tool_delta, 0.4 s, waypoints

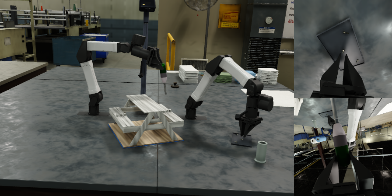R 95 274 1616, 93 25 -28, 29 0 96, 35. L 504 559 1358, 0 100 0, -58 0 82, 14. Camera 589, 1 27 96, 100 -3 0

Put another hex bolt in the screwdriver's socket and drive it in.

R500500500500500500490 L500499504500500502501
